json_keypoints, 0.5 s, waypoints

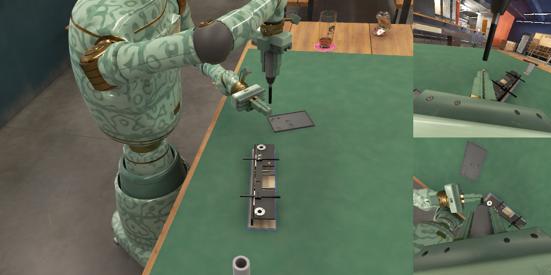R 473 10 280, 0 -1 -100, 86 -50 0, 33. L 463 14 124, 76 -65 -6, -65 -76 1, 2. Base. Camera 616 -1026 856, -26 74 -62, 96 27 -9
{"right": {"points": [472.9, 11.5, 400.2, 450.0, 23.4, 280.1, 495.5, -3.0, 280.3]}, "left": {"points": [371.5, 91.5, 131.9, 455.5, 5.5, 124.4, 469.7, 22.1, 124.3]}, "base": [0.0, 0.0, 0.000]}

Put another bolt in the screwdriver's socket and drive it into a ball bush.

{"right": {"points": [469.5, 8.0, 383.3, 460.0, 13.3, 263.4, 478.0, 2.8, 263.3]}, "left": {"points": [371.4, 90.7, 132.3, 455.9, 5.2, 124.8, 469.1, 20.7, 124.7]}}
